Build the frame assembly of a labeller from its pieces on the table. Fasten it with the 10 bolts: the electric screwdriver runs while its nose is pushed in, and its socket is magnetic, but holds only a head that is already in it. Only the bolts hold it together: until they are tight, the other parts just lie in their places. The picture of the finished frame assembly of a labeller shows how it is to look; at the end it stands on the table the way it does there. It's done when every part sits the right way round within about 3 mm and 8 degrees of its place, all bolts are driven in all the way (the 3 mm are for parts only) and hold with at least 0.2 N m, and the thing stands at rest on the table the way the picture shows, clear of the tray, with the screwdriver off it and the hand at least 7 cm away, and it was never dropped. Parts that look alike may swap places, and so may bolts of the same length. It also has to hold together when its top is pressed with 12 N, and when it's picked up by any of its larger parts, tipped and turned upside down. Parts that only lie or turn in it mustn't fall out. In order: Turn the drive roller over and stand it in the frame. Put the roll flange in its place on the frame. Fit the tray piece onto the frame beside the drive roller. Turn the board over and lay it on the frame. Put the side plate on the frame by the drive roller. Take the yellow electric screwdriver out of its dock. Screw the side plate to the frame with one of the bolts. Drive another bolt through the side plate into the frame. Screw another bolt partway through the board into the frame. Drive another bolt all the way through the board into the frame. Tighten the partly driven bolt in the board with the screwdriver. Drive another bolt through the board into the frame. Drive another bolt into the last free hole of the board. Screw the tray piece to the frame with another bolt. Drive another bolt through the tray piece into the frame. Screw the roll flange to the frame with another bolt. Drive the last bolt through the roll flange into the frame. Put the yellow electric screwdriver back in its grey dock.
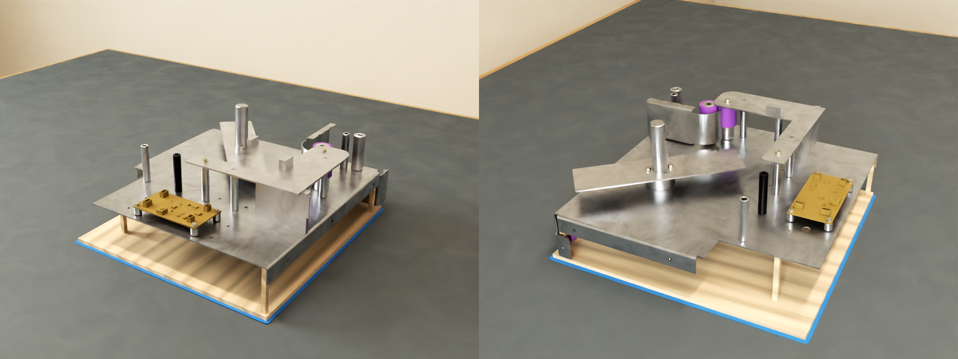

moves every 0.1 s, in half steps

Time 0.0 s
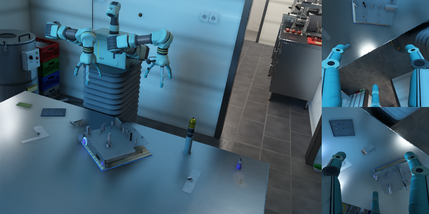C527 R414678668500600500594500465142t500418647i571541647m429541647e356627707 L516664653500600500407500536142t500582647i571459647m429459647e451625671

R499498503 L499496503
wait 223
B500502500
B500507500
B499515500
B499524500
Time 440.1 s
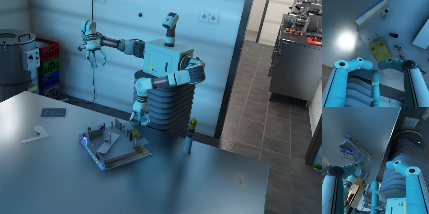C527 R419673708529588463564510576059t500462646i532519646m467519646e394655790 L495723626501600501418501443015t500516633i514492632m487492632e559637617

B499495514
B499491526
B499487537
B499484547
B498480557
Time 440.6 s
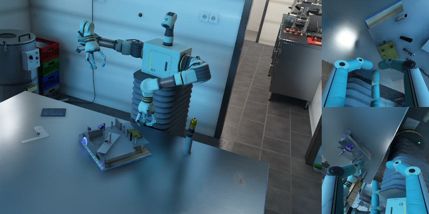C527 R420673701532588466558510581059t500462646i532519646m467519646e386655779 L502723626501600501423501436015t500516633i514492632m487492632e568637624

B498477566
B498475573
B498474577
B498473580
B498472581
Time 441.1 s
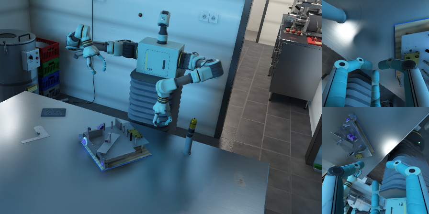C527 R426673679540588476533510594059t500462646i532519646m467519646e372655747 L525723630500600501444501417015t500516633i514492632m487492632e588637645

B498472581
B498473578
B499474574
B499476568
B498479560
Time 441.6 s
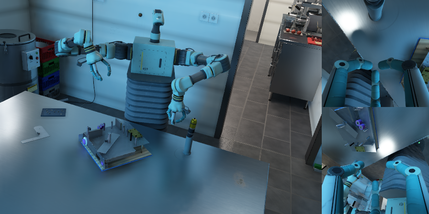C527 R436673660545588488505510599059t500462646i532519646m467519646e366655711 L546723640500600501469501405015t500516633i514492632m487492632e602637672

B498483551
B499486541
B499490530
B499494518
hold
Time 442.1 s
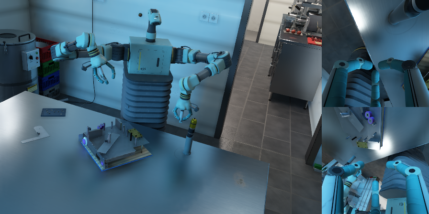C527 R443673652546588494492510599059t500462646i532519646m467519646e368655693 L555723647500600501482501402015t500516633i514492632m487492632e607637687

hold
hold
hold
hold
hold
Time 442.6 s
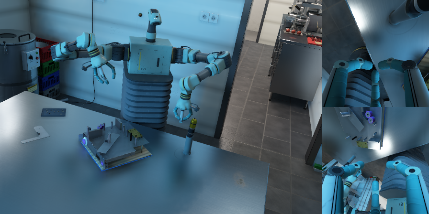C527 R444673652546588495492510599059t500462646i532519646m467519646e368655693 L555723648500600501482501402015t500516633i514492632m487492632e607637687

hold
hold
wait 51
Rt500495502i504502502m496502502
Rt500482504i513507503m487507503
Rt500469503i526515503m474515503
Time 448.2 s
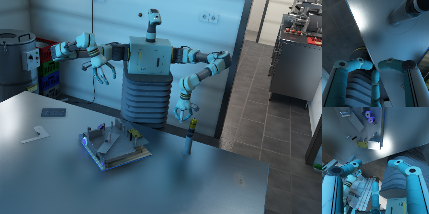C527 R444673652546588495492510599079t500451650i540523649m460523649e368655693 L555723648500600501482501402015t500516633i514492632m487492632e607637687

Rt500465499i529517500m471517500
Rt500475497i526515497m474515497
hold
Rt500495499
Rt500497499i503502499
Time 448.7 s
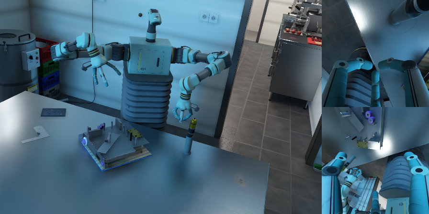C527 R444673652546588495492510599142t500419648i570540647m430541647e368655693 L555723648500600501482501402015t500516633i514492632m487492632e607637687

Rt500497498
Rt500497499
Rt500499500
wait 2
Rt500501500
Rt500503500i498499500m501499500
R494504501t500511500i491495500m508495500
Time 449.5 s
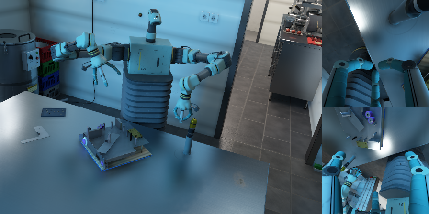C527 R444673652546588495492510599142t500418647i571541647m430541647e368655693 L555723648500600501482501402015t500516633i514492632m487492632e607637687

R483514498499500503500t500512500i490494500m510494500
R461532491501500506500t500510499i491495499m509495499
R440550484501500511500t500507499i491495499m508495499
R419566479500500513500t500506500i491494500m509495500
R407576479501498515500t500505500i490494500m510495500
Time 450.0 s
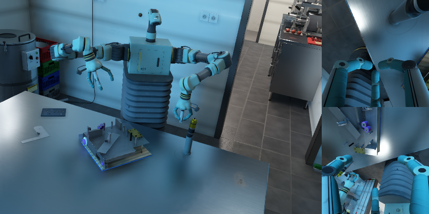C527 R435681650542591495491509599114t500434646i555532646m444532647e365657698 L555723648500600501482501402015t500516633i514492632m487492632e607637687

R402580477499498516500t500506500i489494500m510494500
R402582477500498518500t500507500i490494500m510494500
R404582476500498518500t500508500i489494500m510494500
R406582475502498517500t500508500i489494497m510494498
R406584475502500517500t500508500i490494493m510494494
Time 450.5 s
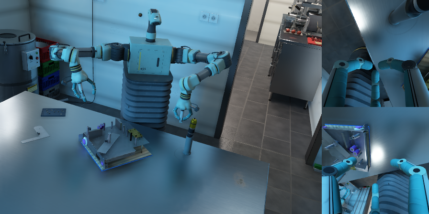C527 R414699644532595497489507599083t500445647i539523646m459523646e361659706 L555723648500600501482501402015t500516633i514492632m487492632e607637687

R406584475500500518500t500509500i489494488m510494490
R404582476500500518500t500509500i490494489m511494488
R402582477500498518500t500512494i491495493m510495492
R404582476500498518500t500512490i497498497m503498495
R404582476499498516500t500512487i497498499m502499498
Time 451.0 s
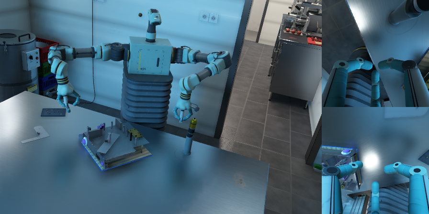C527 R393717638520598498487505599049t500461641i525514633m474515633e360662707 L555723648500600501482501402015t500516633i514492632m487492632e607637687

R406582475499498516500t500511491m502499499
R404582476502500517500t500506500i497498499m503498499
R404582476502500517500t500499504i494497497m507496497
R404582476500500518500t500499503i493496497m508495497
R404580476499498516500t500501499
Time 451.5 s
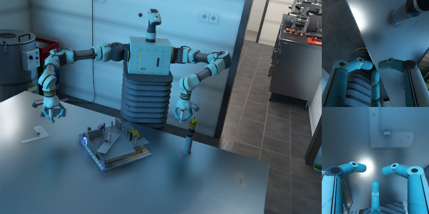C527 R372735633509600500486502599035t500469637i520511631m480511630e362667703 L555723647500600501482501402015t500516633i514492632m487492632e607637687

R408576476499498516500t500503496m503498499
R424562479500498513500t500503496i506503503m494503503
R445546486499498512500t500502497
R469524492499500507500
R486510498m498502501
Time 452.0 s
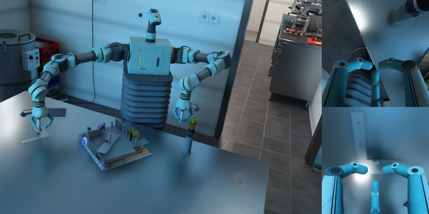C527 R357748628501600500485500599036t500473633i522512632m478512632e366672696 L555723647500600501482501402015t500516633i514492632m487492632e607637687

hold
hold
hold
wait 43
R501498502
R501508502
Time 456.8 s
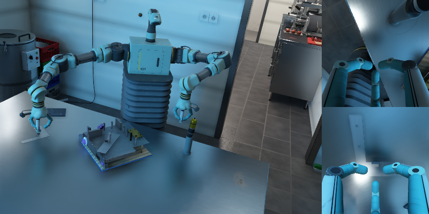C527 R355749628500600500485500599038t500473632i523513633m477514633e367672696 L555723648500600501482501402015t500516633i514492632m487492632e607637687

R502518499
R502524499500498500500
R502524499
R503516501
hold
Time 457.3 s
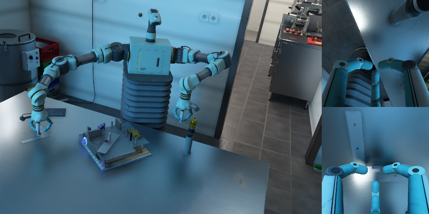C527 R355754627500600500484500599038t500473632i523513633m477514633e368675694 L555723647500600501482501402015t500516633i514492632m487492632e607637687

hold
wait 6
R502500504
R501502502
R501504502
R501504502
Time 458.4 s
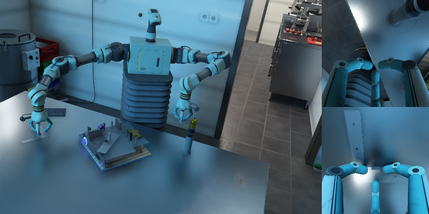C527 R355755627500600500484500599038t500473632i523513633m477514633e368675694 L555723648500600501482501402015t500516633i514492632m487492632e607637687

R502504504
R504504503
R504504503
R503504501
R501504502
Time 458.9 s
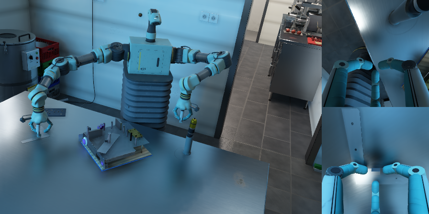C527 R355756627500600500484500599038t500473632i523513632m477514633e369676694 L555723648500600501482501402015t500516633i514492632m487492632e607637687

R502496504
hold
hold
Ri500501500
hold
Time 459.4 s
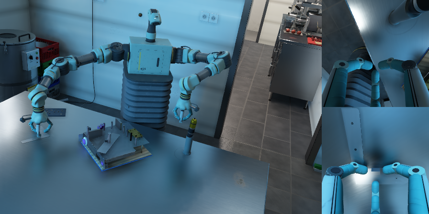C527 R355756628500600500484500599038t500473632i523514632m477514633e368676694 L555723648500600501482501402015t500516633i514492632m487492632e607637687

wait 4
Rt500505500i496497500m504497500
R503498501
Rt500508500i493496500m507496500
Rt500501499i497499498m503499498
Rt500502499i496498498m504498498
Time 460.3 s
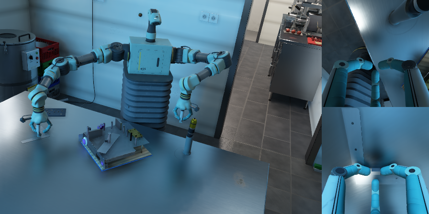C527 R355756627500600500484500599025t500480632i518510632m483510632e369676694 L555723648500600501482501402015t500516633i514492632m487492632e607637687

Rt500502499i497498498m504498498
Ri497498499m503498499
hold
Rt500502499i497498499m502499499
hold
Rt500502499m502499500
Rt500503499
hold
Ri497497499m501499500
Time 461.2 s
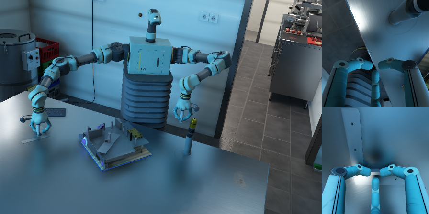C527 R355756627500600500484500599017t500482632i515510631m488507630e369676694 L555723648500600501482501402015t500516633i514492632m487492632e607637687

Rt500503499
Ri496497499
Ri496497498
hold
hold
hold
hold
hold
Ri497496498
hold
hold
hold
hold
hold
hold
hold
hold
hold
hold
hold
hold
hold
Ri496496497
Rt500503499
hold
hold
hold
hold
hold
hold
Ri497495497
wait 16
R502494504
R502492504
R502486504
R503478501
R510466502500496500500
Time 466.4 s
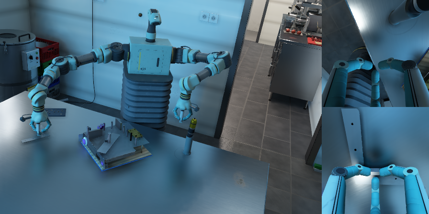C527 R356755628500600500484500599017t500482633i515509632m489507630e368675694 L555723647500600501482501402015t500516633i514492632m487492632e607637687

R520456503500492500500
R546448505500482500500
R573440505500472500500
R599436507500460500500
R610432508500454500500
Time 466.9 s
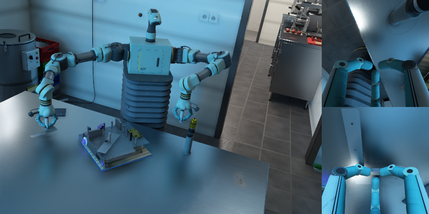C527 R368744628500600500467500594017t500482633i515509632m489507630e366670697 L555723648500600501482501402015t500516633i514492632m487492632e607637687

R617432508500452500500
R617432508500452500500
R619434508499452498500
R621434507501450497500
R621436507501450497500
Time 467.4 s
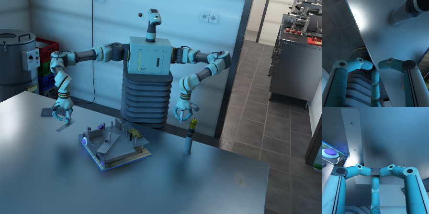C527 R393730629501600500436501577017t500482633i515509632m489507630e366667696 L555723648500600501482501402015t500516633i514492632m487492632e607637687

R622440508500450500500
R625450509500448500500
R627460510500448500500
R629474509502446499500
R632484510502446499500
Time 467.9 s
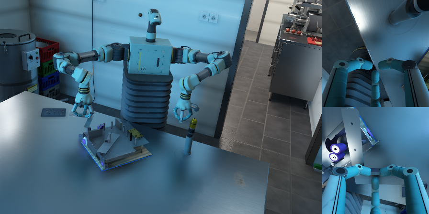C527 R419722630500600500412500547017t500482633i515509632m489507630e372665686 L555723648500600501482501402015t500516633i514492632m487492632e607637687

R633490509499444498500
R636494510499444498500
R636494510499444498500
R635496508500446500500
R619504508500452500500
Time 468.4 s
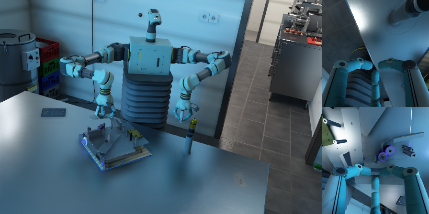C527 R448721632501600500400501508017t500482633i515509632m489507630e386665671 L555723647500600501482501402015t500516633i514492632m487492632e607637687

R598512505499460498500
R563518503499474498500
R533518503499486498500
R513512502
hold
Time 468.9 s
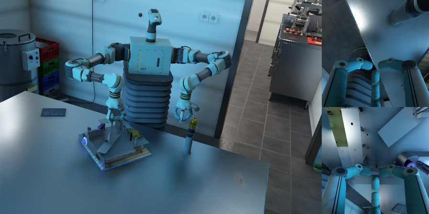C527 R458725632501600500400501493017t500482633i515509632m489507630e395667665 L555723648500600501482501402015t500516633i514492632m487492632e607636687

hold
hold
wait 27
Ri497495498
hold
hold
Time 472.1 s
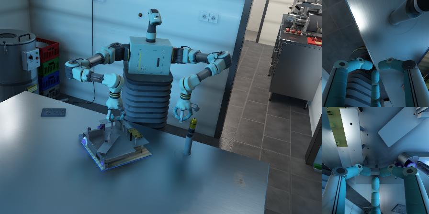C527 R458725632501600500400501493017t500482633i515509632m489507630e395667665 L555723648500600501482501402015t500516633i514492632m487492632e607636687

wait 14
R499498503
R498500501502500499500
R496504500
R497506499504500498500
R497506499
hold
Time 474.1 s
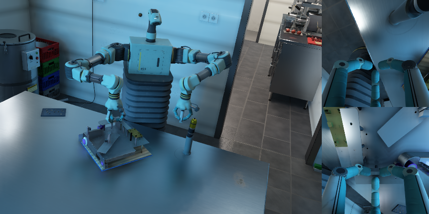C527 R458726632502600502400502493017t500481633i515509632m489507630e395668665 L555723648500600501482501402015t500516633i514492632m487492632e607636687

hold
hold
Ri497495497
hold
hold
hold
hold
hold
R501498502
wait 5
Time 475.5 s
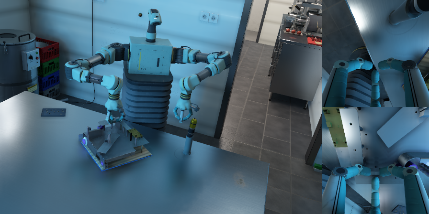C527 R458727632502600502400502493017t500481633i515509632m489507630e395668665 L555723648500600501482501402015t500516633i514492632m487492632e607636687

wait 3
R499498503
hold
R499500503
R501500502
R501502502
R501502502
hold
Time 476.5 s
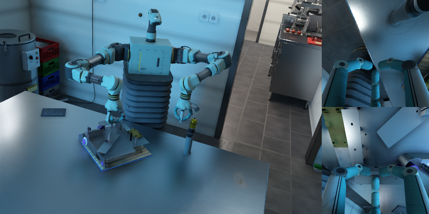C527 R458727632502600502400502493017t500481633i515509632m489507630e395669665 L555723648500600501482501402015t500516633i514492632m487492632e607636687

R499502503i497496497
hold
R499502503
R501502502
hold
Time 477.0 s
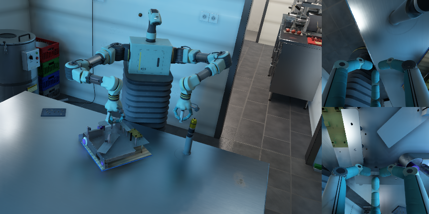C527 R458728632502600502400503493017t500482633i515509631m489507630e395669665 L555723648500600501482501402015t500516633i514492632m487492632e607636687

R501498502t500504498i496498498m501499500
hold
hold
Rt500503499i497497499m501500500
hold
Ri496497499m501500500
hold
Ri496496498
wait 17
Ri497495497
hold
hold
Rt500502499
hold
hold
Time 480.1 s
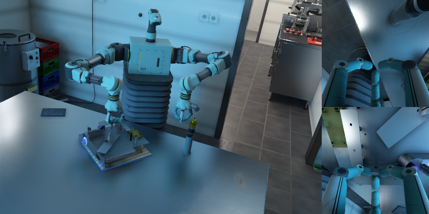C527 R458728632502600502400502493013t500484632i513508632m490506630e395669665 L555723647500600501482501402015t500516633i514492632m487492632e607636687

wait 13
Rt500501500i498497499
Rt500499500i499500500
Rt500498500i501501500m499501500
Rt500497500i503502500m497502500
Rt500496500i504502500m496502500
Rt500491501i508504500m491505501
Rt500490501i510505501m491505502
Rt500492500m492504502
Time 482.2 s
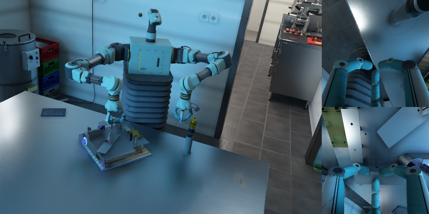C527 R458728632502600502400502493030t500475633i520512632m483510631e395669665 L555723648500600501482501402015t500516633i514492632m487492632e607636687

Rt500495500i504502501m495503502
Rt500495500i500500501
R499496503t500499500
R499494503t500501500
R499494503t500503500
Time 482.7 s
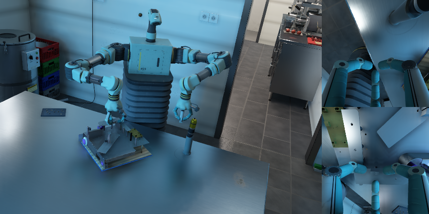C527 R458728632502600502400502493039t500470633i523513632m478513633e395669665 L555723647500600501482501402015t500516633i514492632m487492632e607637687

R501494502
Rt500503500
hold
hold
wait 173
Lt500503500i502499500m498499500
